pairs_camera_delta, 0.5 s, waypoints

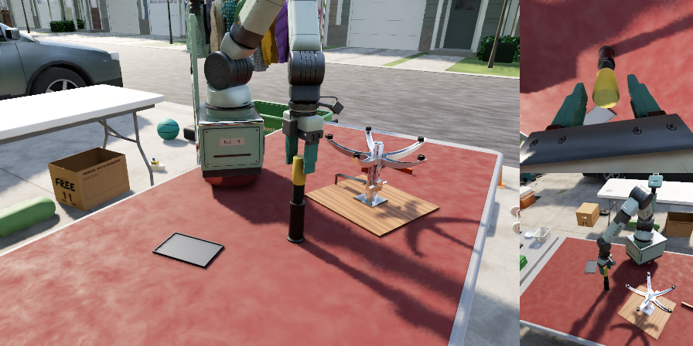R 97 -23 900, -1 92 39, 52 34 -78, 60. Camera 548, 1 -92 -40

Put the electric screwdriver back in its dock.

position x=+1 y=-59 z=-25 rotation rx=-0.1 ry=-0.3 rz=+0.2
